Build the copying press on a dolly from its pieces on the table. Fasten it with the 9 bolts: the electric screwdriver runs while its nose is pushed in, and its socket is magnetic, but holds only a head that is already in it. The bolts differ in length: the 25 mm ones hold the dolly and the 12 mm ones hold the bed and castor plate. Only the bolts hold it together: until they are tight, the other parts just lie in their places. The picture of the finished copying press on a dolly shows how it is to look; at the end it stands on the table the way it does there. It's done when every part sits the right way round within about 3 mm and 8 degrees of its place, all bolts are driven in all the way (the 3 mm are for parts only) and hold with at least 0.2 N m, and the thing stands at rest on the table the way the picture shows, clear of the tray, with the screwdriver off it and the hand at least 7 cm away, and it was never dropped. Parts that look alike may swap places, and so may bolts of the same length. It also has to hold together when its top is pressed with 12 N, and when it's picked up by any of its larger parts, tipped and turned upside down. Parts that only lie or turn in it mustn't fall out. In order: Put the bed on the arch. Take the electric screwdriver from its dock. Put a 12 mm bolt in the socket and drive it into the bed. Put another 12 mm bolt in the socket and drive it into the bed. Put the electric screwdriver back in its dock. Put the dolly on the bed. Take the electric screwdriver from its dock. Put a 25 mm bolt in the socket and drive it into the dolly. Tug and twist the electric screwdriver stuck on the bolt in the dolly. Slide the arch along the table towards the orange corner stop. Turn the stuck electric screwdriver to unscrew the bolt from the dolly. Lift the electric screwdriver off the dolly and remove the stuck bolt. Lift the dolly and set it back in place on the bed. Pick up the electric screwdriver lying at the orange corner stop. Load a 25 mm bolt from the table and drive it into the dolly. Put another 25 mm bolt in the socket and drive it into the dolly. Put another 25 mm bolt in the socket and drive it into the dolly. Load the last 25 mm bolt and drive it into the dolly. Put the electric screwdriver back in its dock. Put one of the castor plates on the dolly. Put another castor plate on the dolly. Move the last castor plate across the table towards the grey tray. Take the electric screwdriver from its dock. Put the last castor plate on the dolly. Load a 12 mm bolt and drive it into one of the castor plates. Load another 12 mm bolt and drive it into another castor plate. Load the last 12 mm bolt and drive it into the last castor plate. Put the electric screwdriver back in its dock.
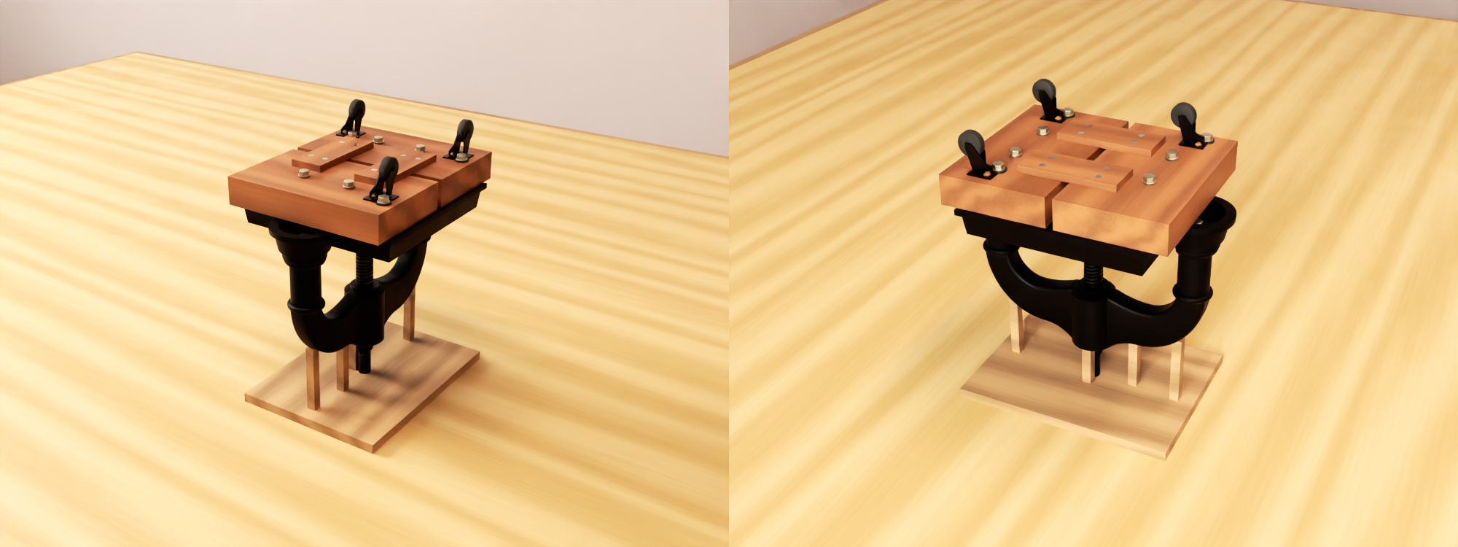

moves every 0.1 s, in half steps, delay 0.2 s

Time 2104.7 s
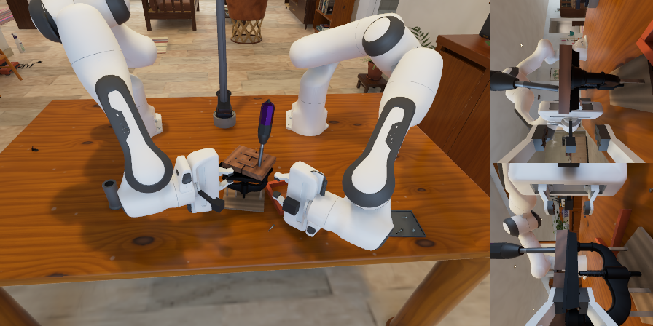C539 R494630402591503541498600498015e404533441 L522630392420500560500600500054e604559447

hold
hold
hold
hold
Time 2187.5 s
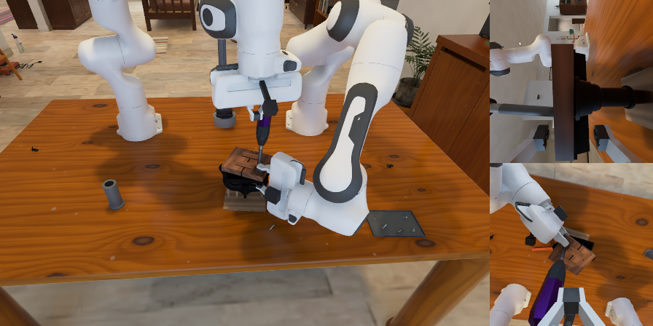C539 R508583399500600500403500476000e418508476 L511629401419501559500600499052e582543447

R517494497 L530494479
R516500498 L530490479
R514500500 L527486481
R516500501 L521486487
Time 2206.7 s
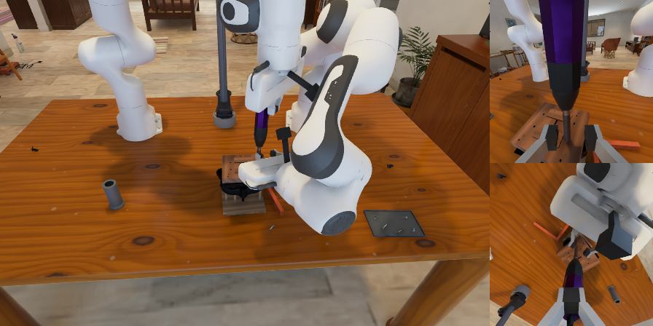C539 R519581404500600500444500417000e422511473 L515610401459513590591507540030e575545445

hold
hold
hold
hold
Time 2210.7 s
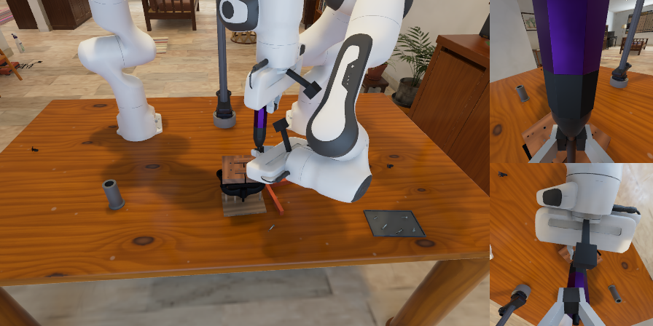C539 R518580406500600500444500417000e421510474 L509611407422512562563509577010e579526457

R497498509 L496500501501464499500
R496498507 L496500501503464500500
R494500506 L497500500503462500500
R494500506 L497500500503462500500
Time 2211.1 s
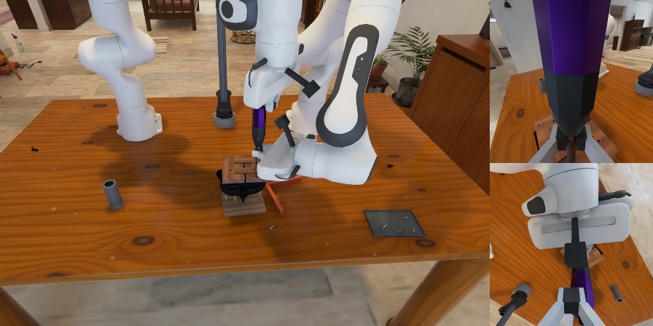C539 R518581408500600500444500417000e420510475 L509611406409513539540509591010e580519465

R496500507 L497500500503464500500
R496500507 L499500501503464500500
R496500507 L499500501503466500500
R493500504 L497500500503466500500
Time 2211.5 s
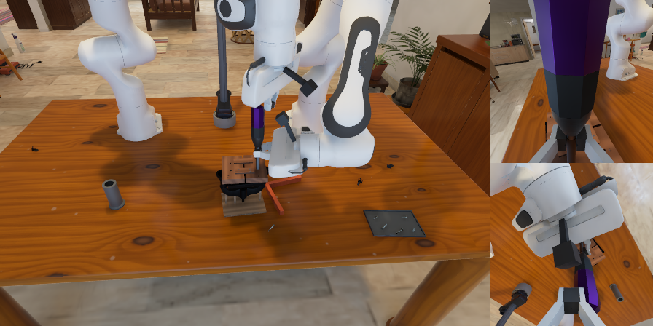C539 R517580409500600500444500417000e419509476 L508611405401512511513509599010e578513472

R493502504 L497502500504466501500
R493502504 L496502501503464503500
R493502507 L496500501501464501500
R492500506 L496500501503466500500
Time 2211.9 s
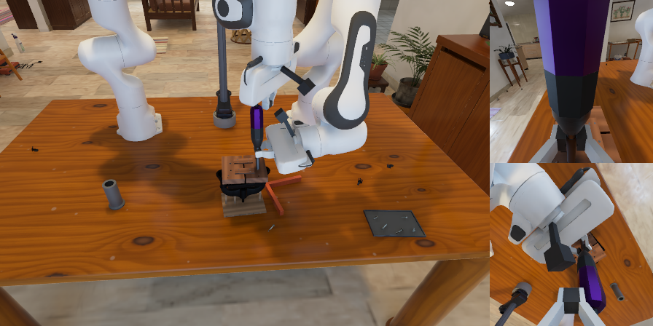C539 R515581410500600500444500417000e418508478 L509611404402512481482509598010e575507481

R492498503 L497500500504466501500
R492498500 L497500500501464501500
R493500501 L497500500501470501500
L496500501503478503500
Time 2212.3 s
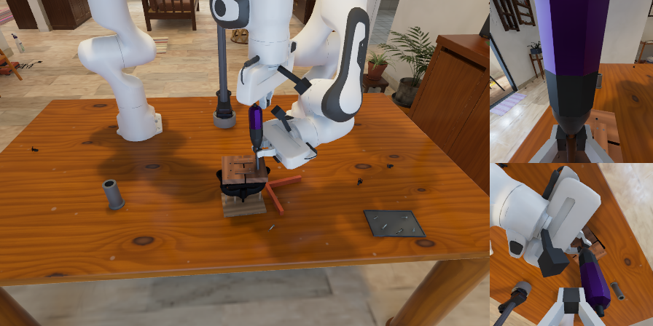C539 R514581411500600500444500417000e417507479 L509610404410512459460509591010e572505486

L496500501501486501500
hold
hold
hold
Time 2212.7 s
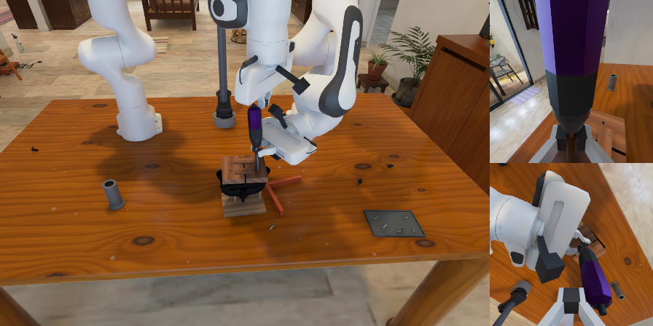C539 R513581411500600500444500417000e417506480 L509610403416513447447509585010e569503490

hold
hold
hold
hold
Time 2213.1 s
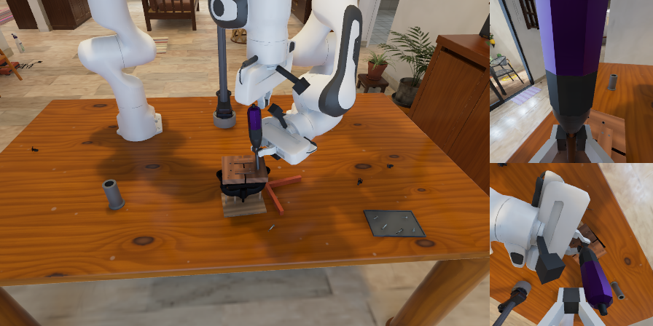C539 R513581411500600500444500417000e417506480 L509610403417513447447509584010e569503491

L496502501
hold
hold
hold
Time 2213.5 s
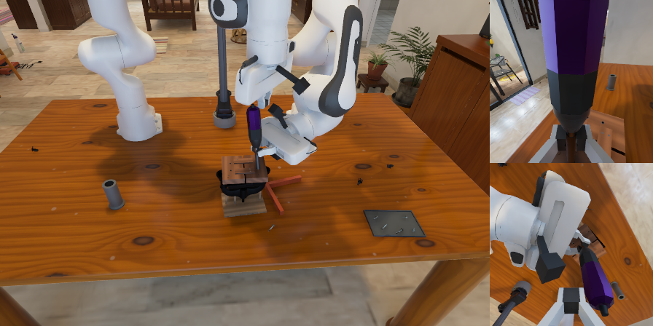C539 R513581411500600500444500417000e417506480 L509610403417513446447509584010e569503490

hold
hold
hold
hold
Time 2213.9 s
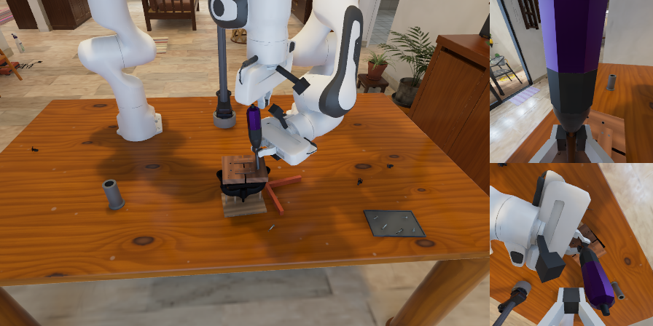C539 R513581411500600500444500417000e417506480 L509610403416513447448508585010e569503490

hold
L496500501500500503500
hold
hold
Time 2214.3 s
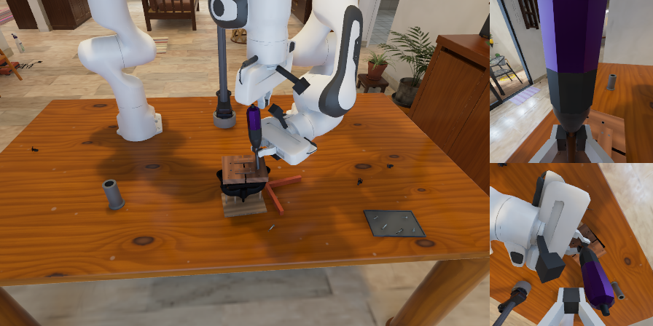C539 R513581411500600500444500417000e417506480 L509610403416513447447508585010e569503490

hold
hold
hold
hold
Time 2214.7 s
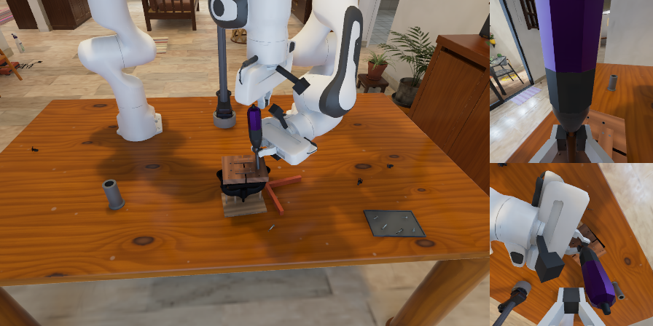C539 R513581411500600500444500417000e417506480 L509610404417513446447508584010e569503490

hold
hold
hold
hold
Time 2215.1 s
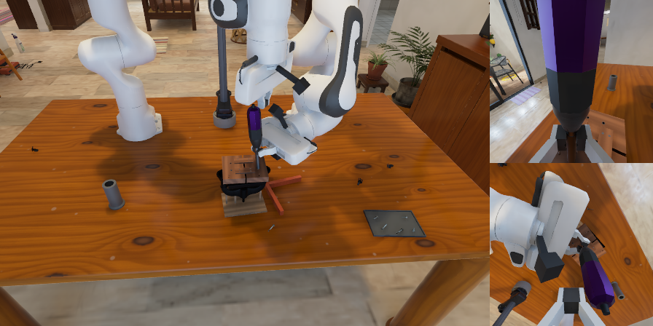C539 R513581411500600500444500417000e417506480 L509610404416513447447508585010e569503490

hold
hold
hold
hold
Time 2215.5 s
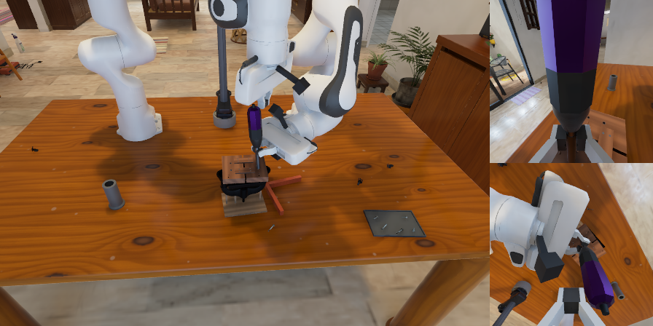C539 R513581411500600500444500417000e417506480 L509610403416513447448508585010e569503490

hold
hold
hold
hold
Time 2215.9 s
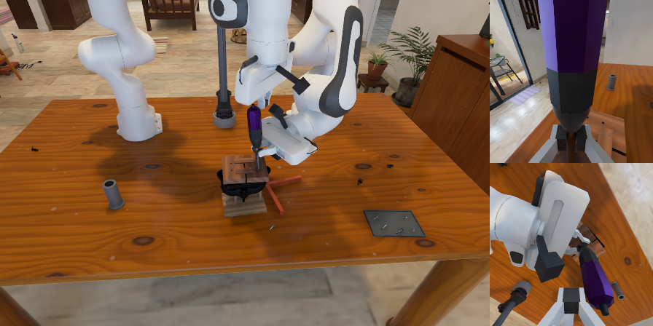C539 R513581411500600500444500417000e417506480 L509610403416513447447508585010e569503490

hold
R499500501
R494500500
R490500499
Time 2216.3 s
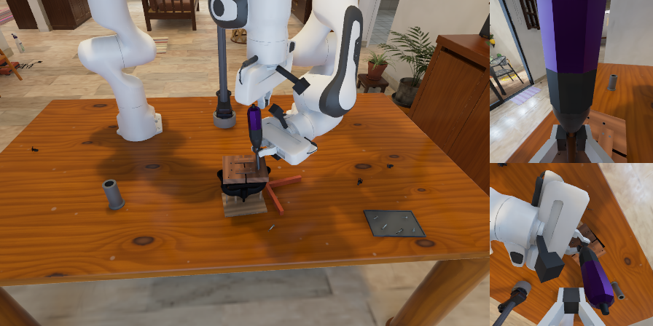C539 R513581411500600500444500417000e417506480 L509610403416513447447508585010e569503490

R487500499
R489500500 L493500501501502501524
R493500499
hold
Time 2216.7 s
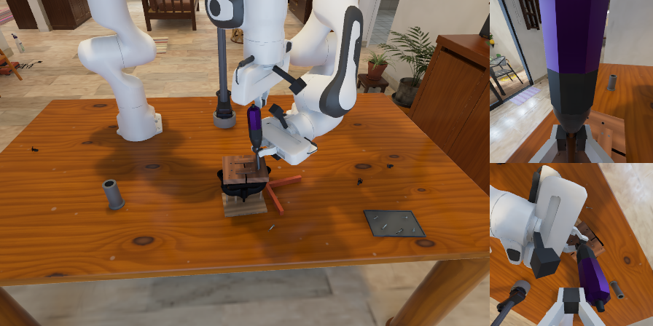C539 R511581411500600500444500417000e416506481 L509610403416513447448508585010e569503490

hold
hold
hold
L500500500500502500500
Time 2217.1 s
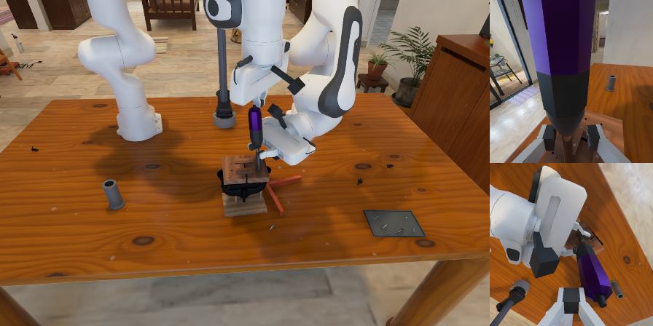C539 R511581411500600500444500417000e415505481 L508610404416512447448508585034e569503490

L500500500500512500500
L500500500503526500500
L499500501504544499500
L497500500504556499500
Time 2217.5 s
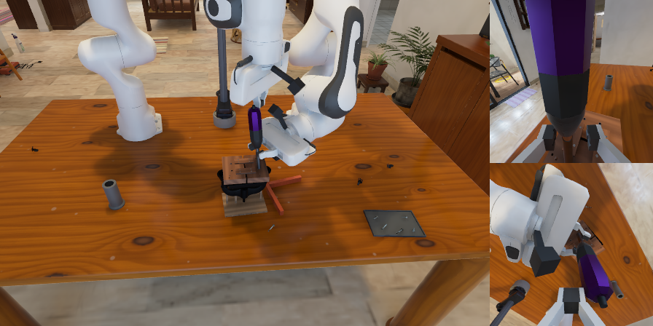C539 R511581411500600500444500417000e415505481 L508610404413513452453507588034e569503489

L500502500506562497500
L499502504506564497500
L500502503504564499500
L501502504504562499500e528544438
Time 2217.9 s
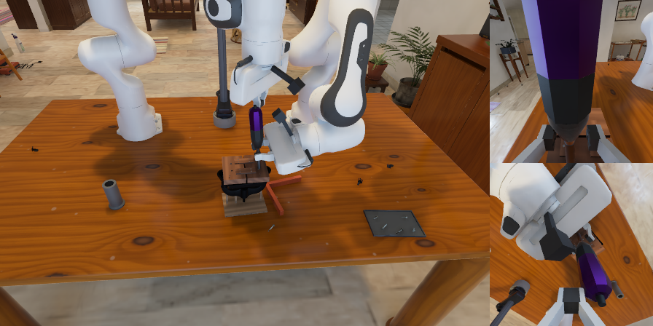C539 R511581411500600500444500417000e415505481 L508611404401515492492504600034e575507481

L501502504506562497500
L501500504506562497500
L501502504504564499500
L503502503504564499494
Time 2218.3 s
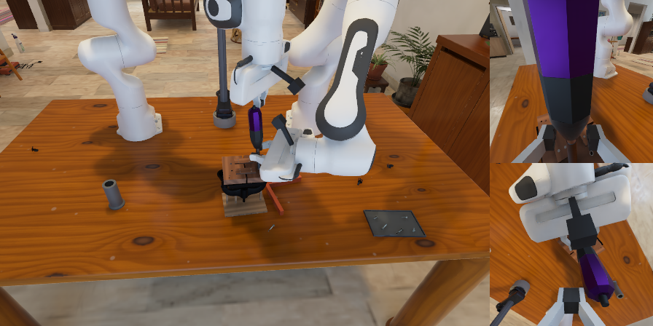C539 R511581411500600500444500417000e415505481 L508611405409516538538500592034e580516468

L501500504506564497500
L501500504506560497500
L501500504506550500500
L500500503504536501500
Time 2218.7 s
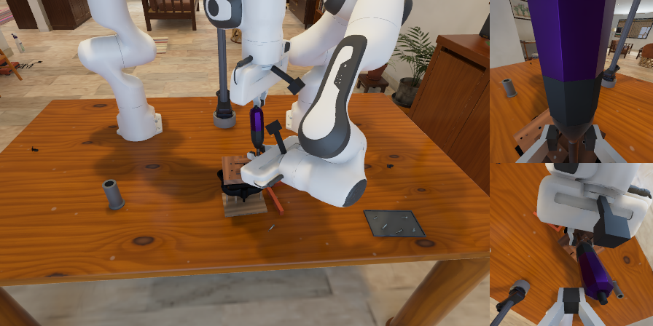C539 R511581411500600500444500417000e415505481 L509611406440516578579495561028e577533452

L499500501503520500500
L499500501501508501472
hold
hold
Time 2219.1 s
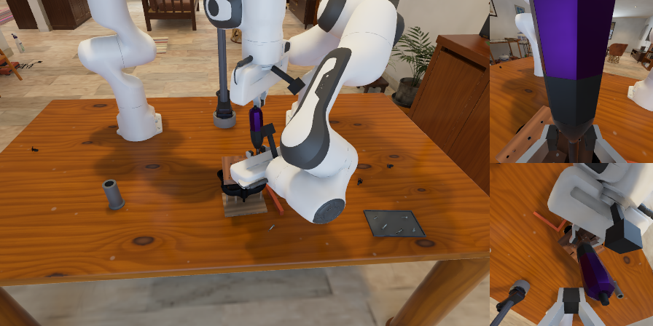C539 R511581411500600500444500417000e415505481 L509611406455514588588494546015e575540448

hold
L494498500499498501500
R499500501 L494498500500492503500
R497500500 L492498500500484503500
